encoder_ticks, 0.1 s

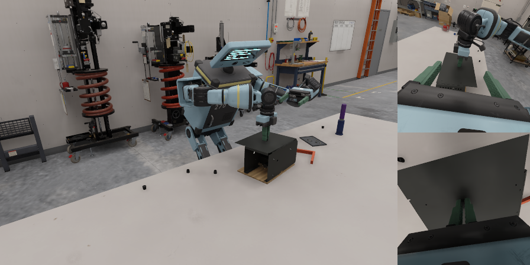R joints 128 26 -94 75 -84 91 -141, 607 -158 170, 0 0 -100, -17 99 0, 8. L joints 97 32 -47 89 -65 60 -42, 586 40 316, 8 -96 -27, -100 -8 0, 100. Torso joints 361. Base. Camera 1370 -1034 624, -79 50 -35, 55 83 -4
3502,2341,974,2902,1097,3079,448,8,3157,2412,1517,3062,1305,2728,1569,100,361,0,0,2048

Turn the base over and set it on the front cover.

3501,2338,976,2894,1102,3082,443,0,3157,2412,1517,3062,1305,2728,1569,100,362,0,0,2048
